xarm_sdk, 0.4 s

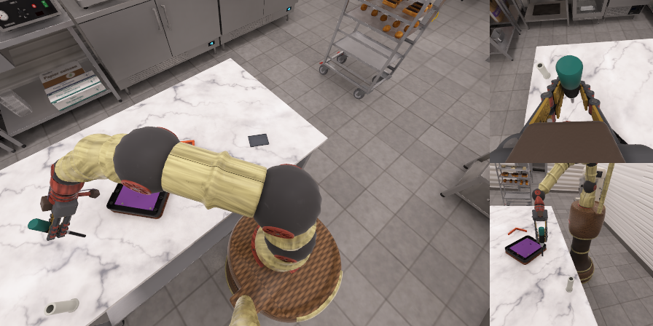R 542 564 296, 1 69 -72, 100 -1 -1, 34. Base. Camera 29 157 1025, 38 -31 -87, -62 -78 1
arm.set_servo_cartesian([541.7, 564.1, 296.1, -179.5, -43.6, 88.8])
arm.set_gripper_position(216)
base.move(0.0, 0.0, 0.0)

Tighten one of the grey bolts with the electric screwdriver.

arm.set_servo_cartesian([603.1, 483.3, 271.7, -180.0, -43.8, 82.3])
arm.set_gripper_position(131)
